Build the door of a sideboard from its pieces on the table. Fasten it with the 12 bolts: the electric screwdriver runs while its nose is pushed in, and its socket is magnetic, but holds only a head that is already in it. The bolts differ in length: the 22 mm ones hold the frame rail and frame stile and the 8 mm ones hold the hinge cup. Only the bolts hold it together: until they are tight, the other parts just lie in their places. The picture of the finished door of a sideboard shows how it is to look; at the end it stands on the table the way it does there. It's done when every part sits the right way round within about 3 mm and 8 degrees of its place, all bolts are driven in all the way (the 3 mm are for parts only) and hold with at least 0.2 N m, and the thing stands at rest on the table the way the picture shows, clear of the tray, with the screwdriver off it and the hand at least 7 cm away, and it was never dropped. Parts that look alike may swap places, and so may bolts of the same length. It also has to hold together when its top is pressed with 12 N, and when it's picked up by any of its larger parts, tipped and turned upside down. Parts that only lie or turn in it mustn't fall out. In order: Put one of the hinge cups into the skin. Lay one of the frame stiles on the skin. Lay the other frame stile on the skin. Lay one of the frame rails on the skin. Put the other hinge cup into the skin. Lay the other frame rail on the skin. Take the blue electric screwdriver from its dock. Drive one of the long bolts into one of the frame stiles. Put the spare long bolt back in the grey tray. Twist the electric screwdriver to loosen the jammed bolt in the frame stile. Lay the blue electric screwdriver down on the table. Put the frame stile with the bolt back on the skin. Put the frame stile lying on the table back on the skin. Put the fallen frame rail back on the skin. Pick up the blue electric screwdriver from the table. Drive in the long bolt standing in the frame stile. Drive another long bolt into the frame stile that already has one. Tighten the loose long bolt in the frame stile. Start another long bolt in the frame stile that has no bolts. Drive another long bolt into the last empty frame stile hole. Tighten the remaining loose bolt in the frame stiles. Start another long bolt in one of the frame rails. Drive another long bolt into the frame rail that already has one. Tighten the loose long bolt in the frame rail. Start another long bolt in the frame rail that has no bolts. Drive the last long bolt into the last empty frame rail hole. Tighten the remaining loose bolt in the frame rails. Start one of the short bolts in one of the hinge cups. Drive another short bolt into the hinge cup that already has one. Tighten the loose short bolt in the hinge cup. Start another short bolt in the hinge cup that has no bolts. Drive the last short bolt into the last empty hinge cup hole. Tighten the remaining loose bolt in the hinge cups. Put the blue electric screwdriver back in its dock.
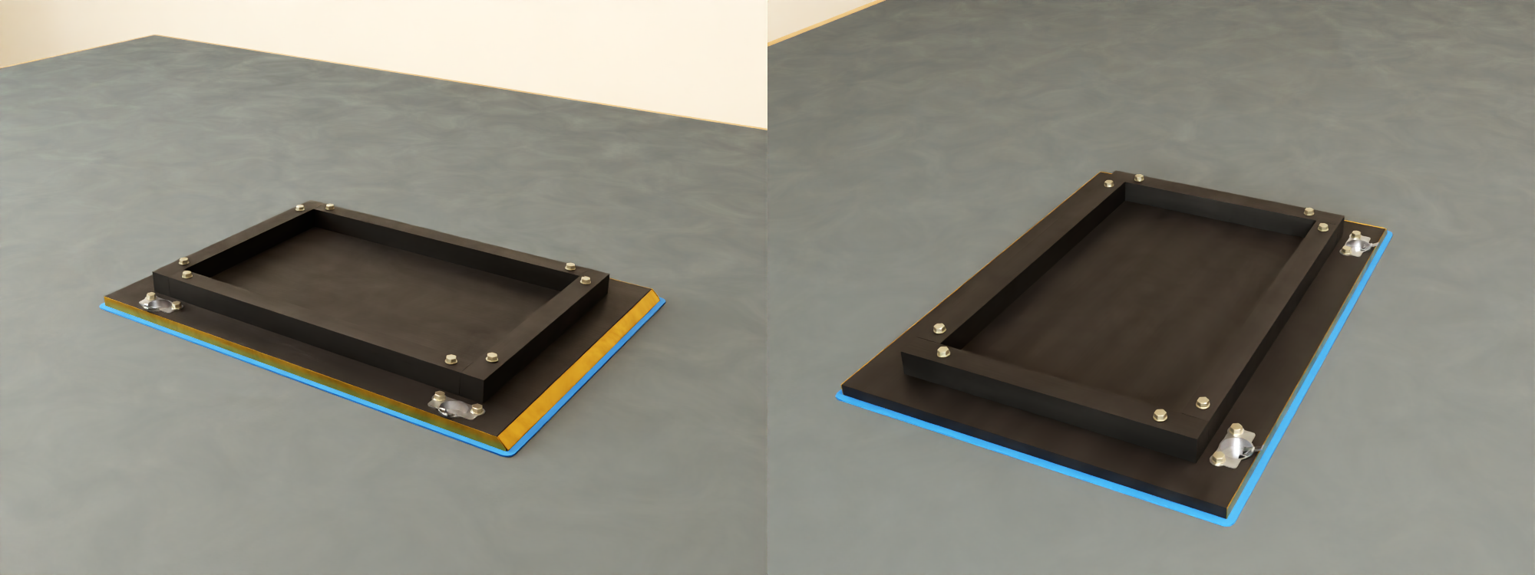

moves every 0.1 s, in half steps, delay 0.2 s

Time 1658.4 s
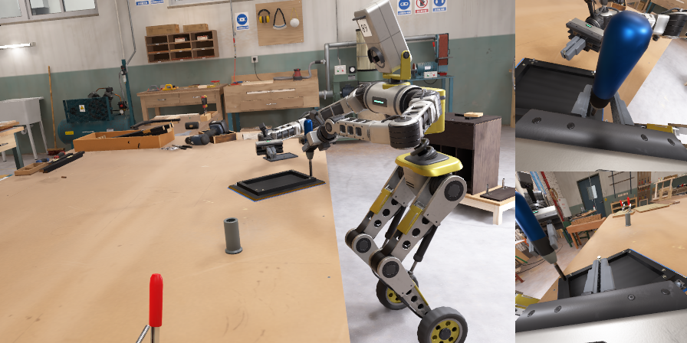C515 R511598690513512402401500487002e562583786 L544591680463552577590500544035e604563577

hold
hold
hold
L502512499
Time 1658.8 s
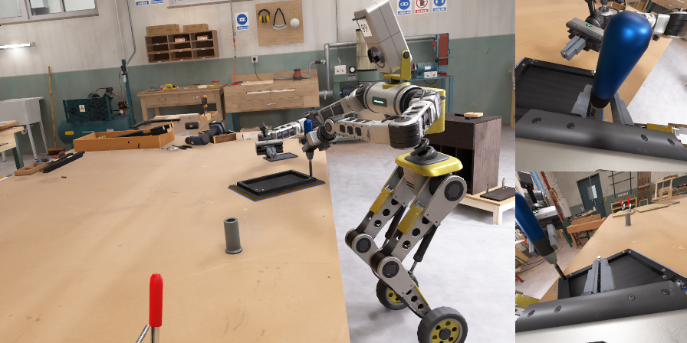C515 R511598690513512402401500487002e562583786 L544591680463552577590500544035e604563577

hold
hold
hold
L502512499
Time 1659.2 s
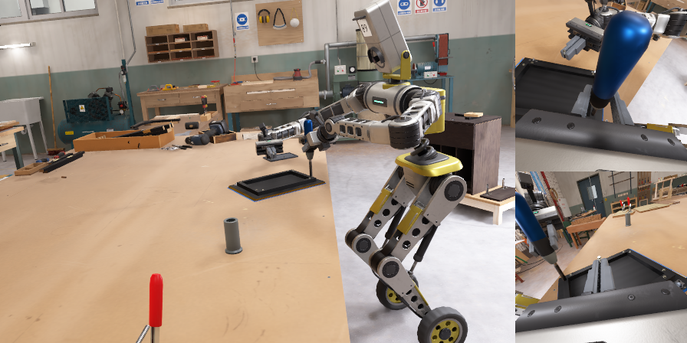C515 R511598690513512402401500487002e562583786 L544592680463552577590500544035e604563577

hold
hold
hold
hold
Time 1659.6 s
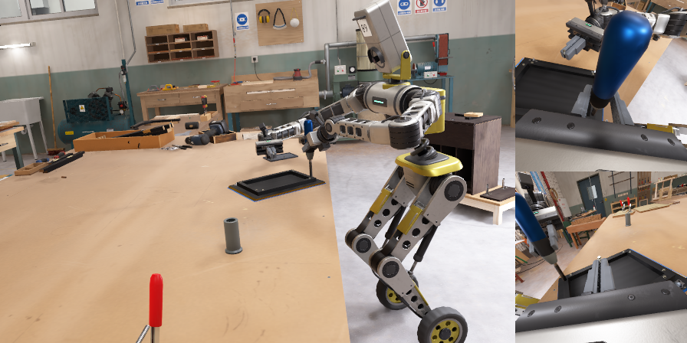C515 R511598690513512402401500487002e562583786 L544592680463552577590500544035e604563577

hold
hold
L502512499
hold
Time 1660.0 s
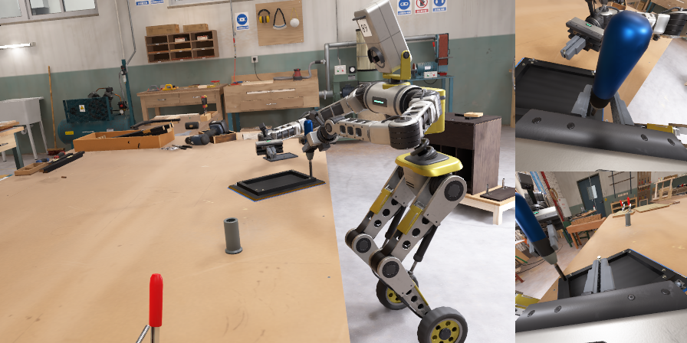C515 R511598690513512402401500487002e562583786 L544592680463552577590500544035e604563577

hold
L502512499
hold
L500512500
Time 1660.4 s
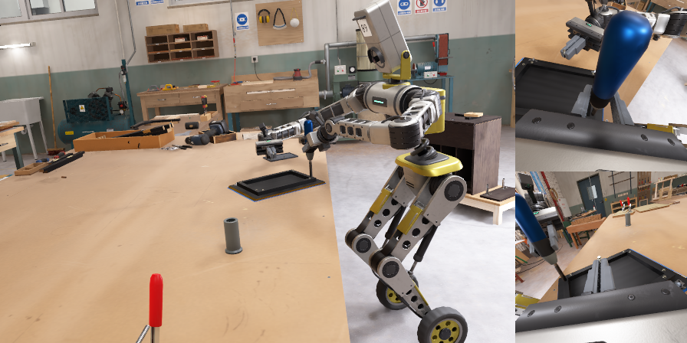C515 R511598690513512402401500487002e562583786 L544592680463552577590500544035e604563577

hold
hold
hold
hold
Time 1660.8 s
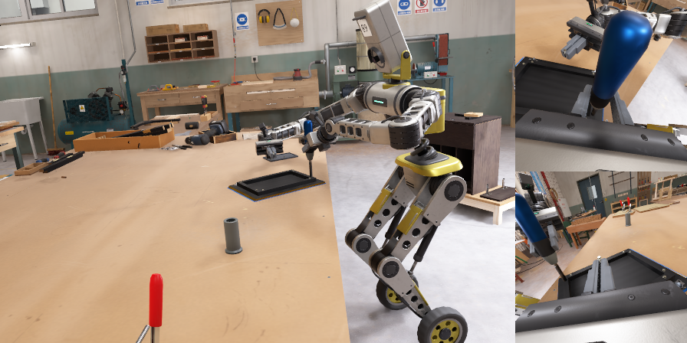C515 R511598690513512402401500487002e562583786 L544592680462552577590500544035e604563577

hold
hold
hold
hold
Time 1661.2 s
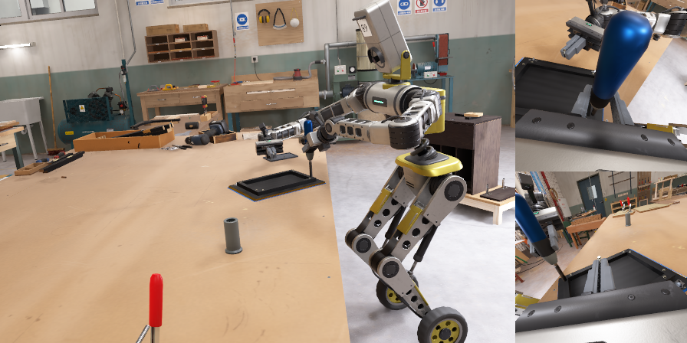C515 R511598690513512402401500487002e562583786 L544592680463552577590500544035e604563577

hold
hold
hold
hold
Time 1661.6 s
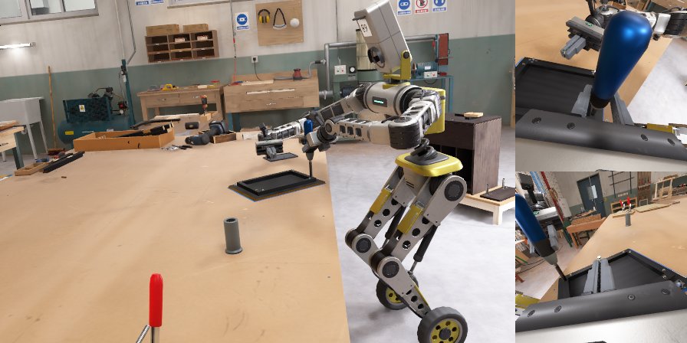C515 R511598690513512402401500487002e562583786 L544592680463552577590500544035e604563577

hold
hold
hold
hold
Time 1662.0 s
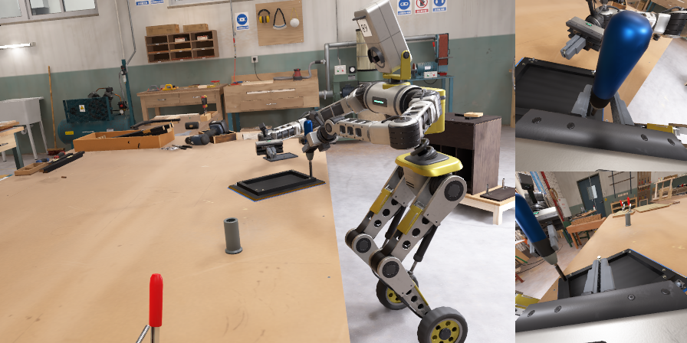C515 R511598690513512402401500487002e562583786 L544592680463552577590500544035e604563577

hold
hold
hold
hold
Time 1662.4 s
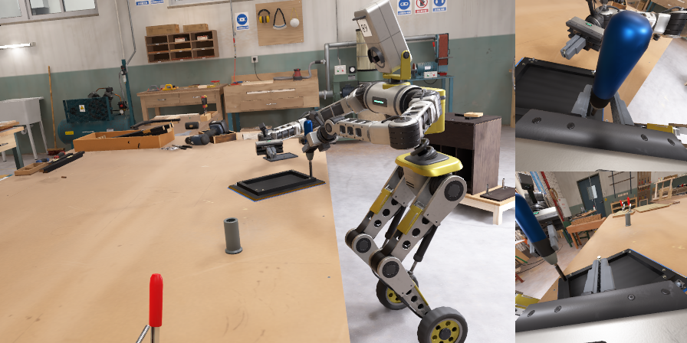C515 R511598690513512402401500487002e562583786 L544592680463552577590500544035e604563577

hold
hold
hold
L502508499
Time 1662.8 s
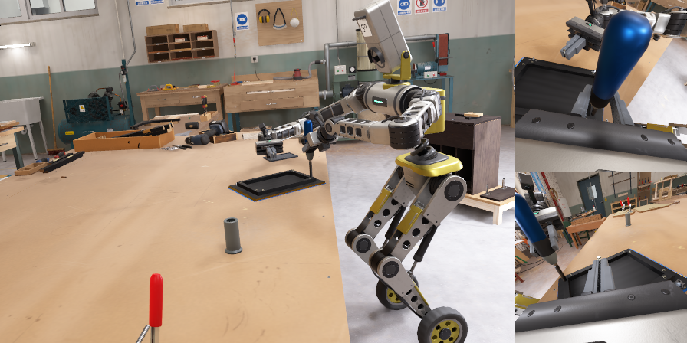C515 R511598690513512402401500487002e562583786 L544592680463552577590500544035e604563577

L502502499
L502494499
L502488499
L502488499
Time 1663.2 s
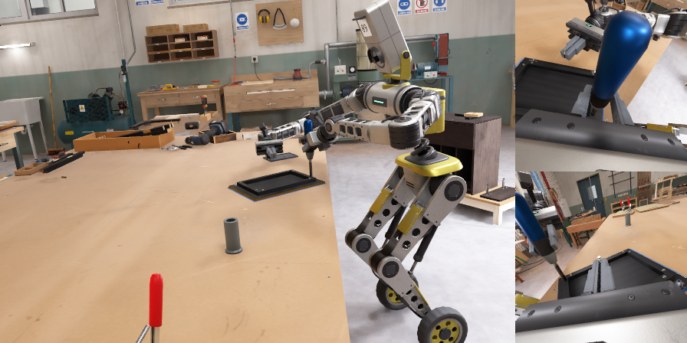C515 R510598690513512402401500487002e562583786 L544591680463552577590500544035e604563577

L502484499
hold
hold
hold
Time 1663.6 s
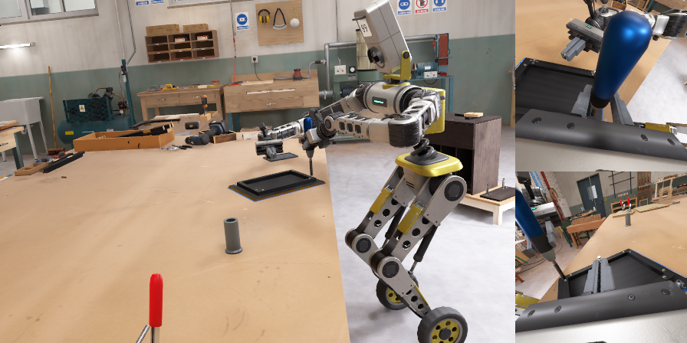C515 R510598690513512402401500487002e562583786 L544589679463553576590499544035e604562577

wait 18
L500494500
L500486500
L498478504
L493470514
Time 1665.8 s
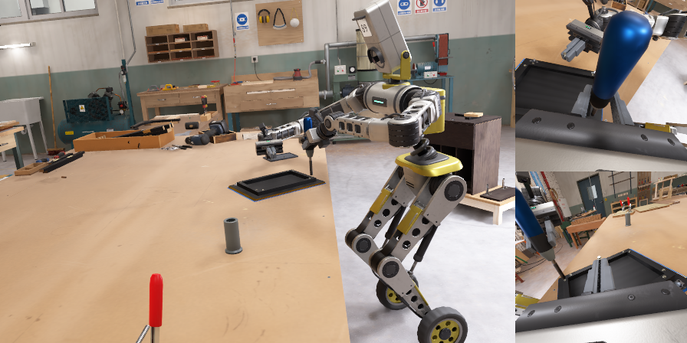C515 R510598690513512402401500487002e562583786 L544589680463553576590499544035e603561577

L482468531
L474470552501500502500
L465480567
L459488578503500503500
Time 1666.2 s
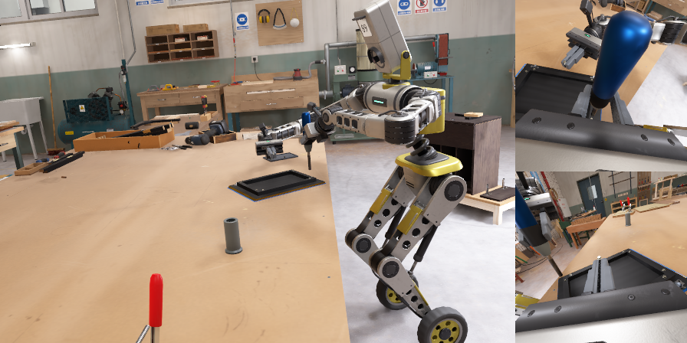C515 R510598690513512402401500487002e562583786 L542584683463553576590499544035e600559579

L459498581e437496565
L462504572503500500500
L469510556
L479516537
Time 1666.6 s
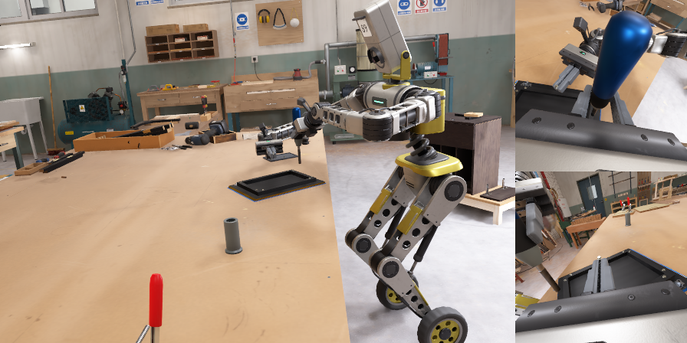C515 R510598690513512402401500487002e562583786 L535581696463552577590500543035e586558592

L487520519501500502500
L492516507
L497510500
hold
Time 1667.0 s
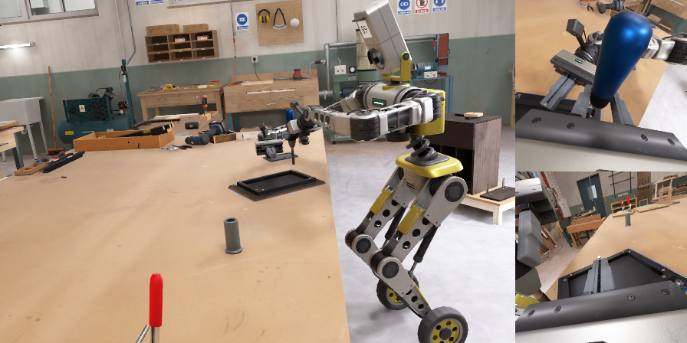C515 R510598690513512402401500487002e562584786 L529585708463552577590499543035e580560600

hold
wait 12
L500500500
L501504502
L501508502
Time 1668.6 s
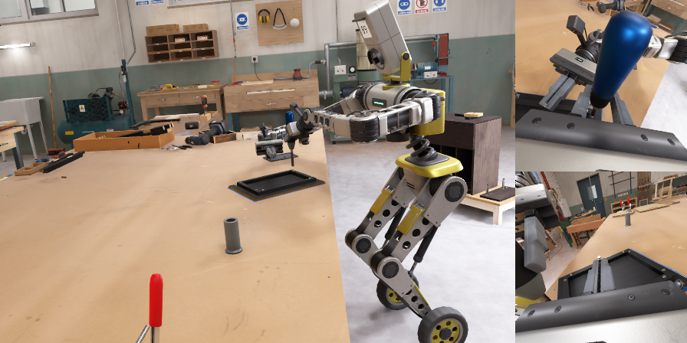C515 R510598690513512402401500487002e562584786 L529586708463552577590500543035e580561600

L501508502
L500506500
L500504497
L500502497
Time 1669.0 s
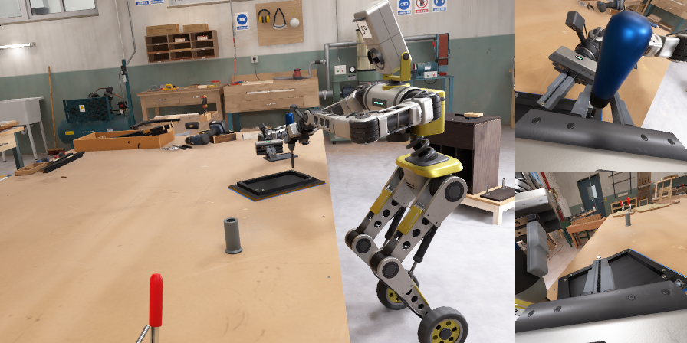C515 R510598690513512402401500487002e562584786 L529588708463552577590499543035e580562600

hold
hold
hold
hold
hold
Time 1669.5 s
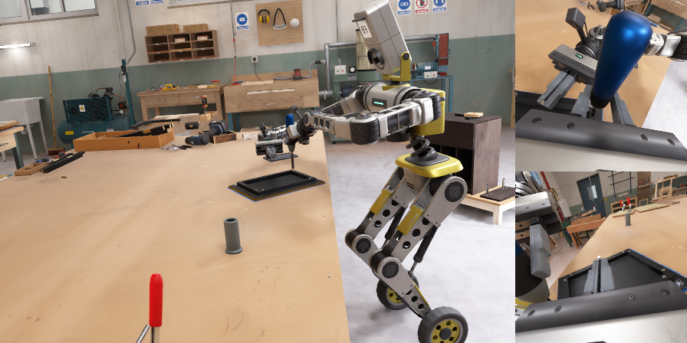C515 R510598690513512402401500487002e562584786 L529589708463552577590500543035e580562600

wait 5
L501500502
hold
L501502502
L501502502
L501504502
L500504500
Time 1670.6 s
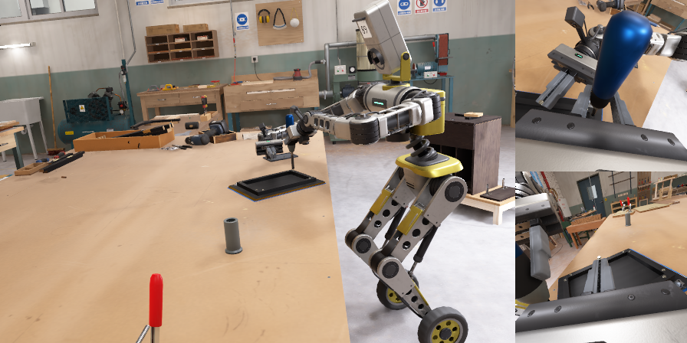C515 R510598690513512402401500487002e562584786 L529589708463552577590500543035e580563600

hold
L499504498
L500506500
L500508500
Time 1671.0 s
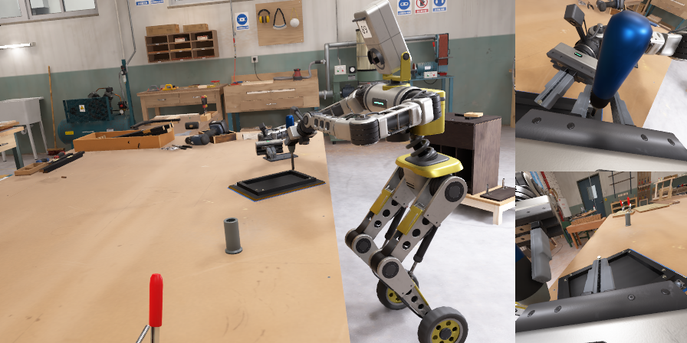C515 R510598690513512402401500487002e562584786 L529590708463551578590499543035e580563601

L500510500
L500510500
L500512500499500498500
L500512500
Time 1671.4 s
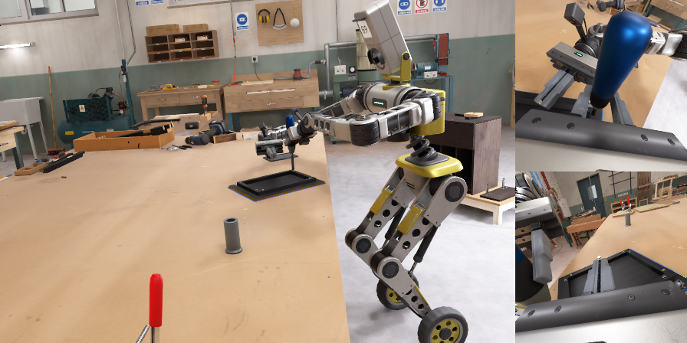C515 R511598690513512402401500487002e562584786 L529590708463551578590500543035e580564601

L497514500497500500500
L497512500
hold
hold
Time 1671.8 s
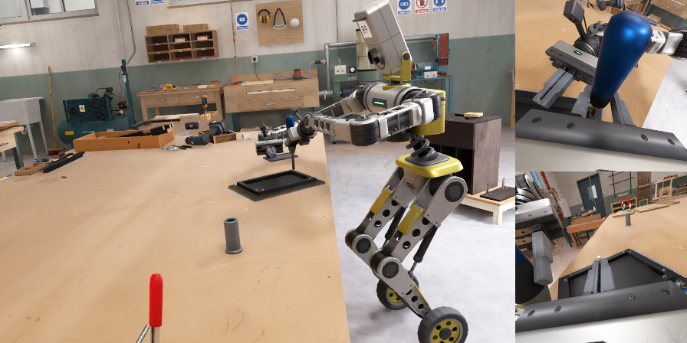C515 R511598690513512402401500487002e562584786 L529591708464552578590499543034e580564601

L500512503
L504514502
L503514497496500495500
hold
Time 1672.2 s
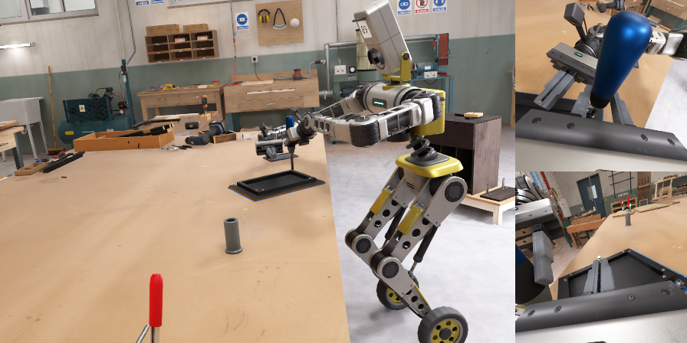C515 R510598690513512402401500487002e562584786 L529591709463550578590500543035e580564601

hold
L498514501
hold
hold
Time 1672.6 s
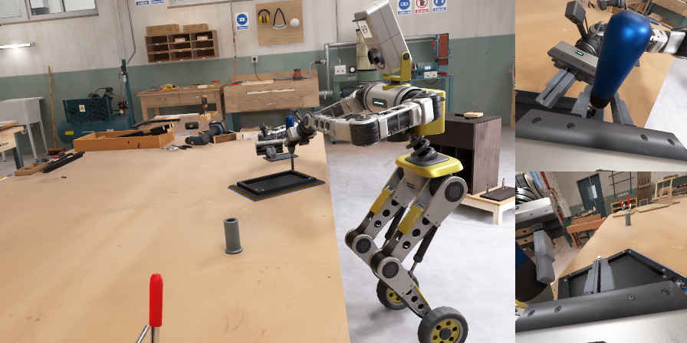C515 R511598690513512402401500487002e562584786 L528591708462551577590501543035e580563601

L503516497
L498516494
hold
hold
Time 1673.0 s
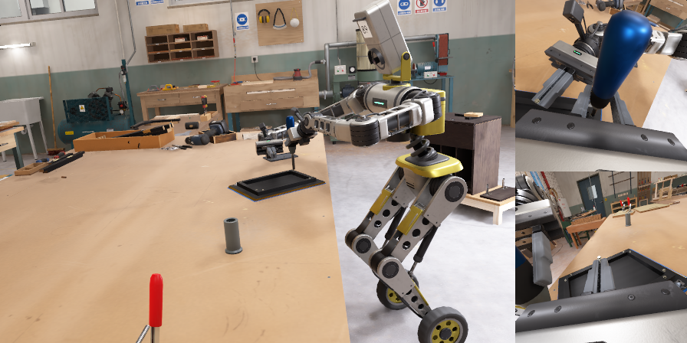C515 R511598690513512402401500487002e562584786 L529591708463551578590499543035e580564601

hold
hold
L502518499
hold
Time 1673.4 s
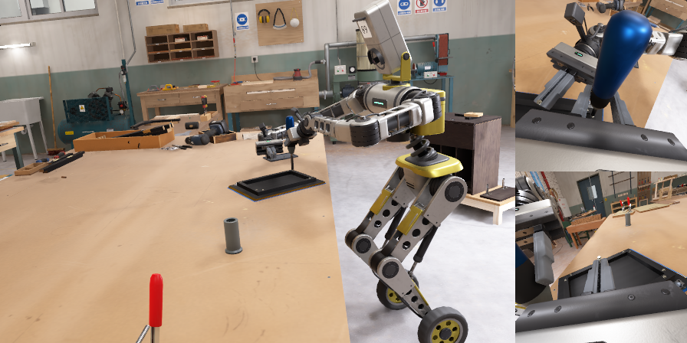C515 R511598690513512402401500487002e562584786 L529591708463550578590500543035e580564601

hold
hold
L503518500
L503520497
